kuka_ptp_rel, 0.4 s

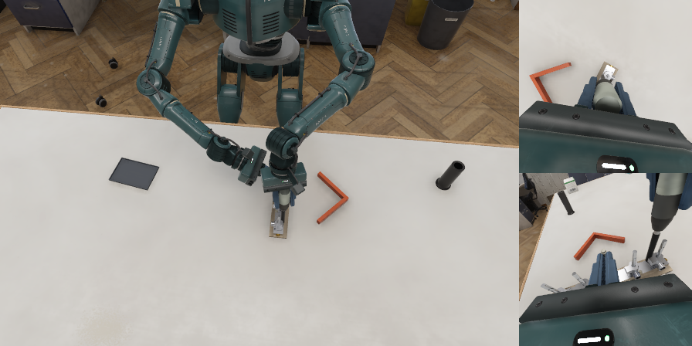R joints 63 14 -84 69 -58 25 -65, 541 137 106, 18 91 -38, 98 -19 1, 3. L joints 89 19 -92 58 77 -80 56, 648 157 168, 25 8 -96, 28 -96 0, 32. Torso joints 366. Base. Camera 1078 169 1035, -51 -9 -86, -12 99 -3

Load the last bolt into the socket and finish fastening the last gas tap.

R: PTP_REL {A1 0.05, A2 0.06, A3 -0.07, A4 0.14, A5 -0.04, A6 -0.09, A7 0.10}
R: GRIP(0.3)
L: PTP_REL {A1 0.61, A2 0.15, A3 0.33, A4 0.34, A5 0.18, A6 -0.75, A7 0.01}
L: GRIP(0.0)
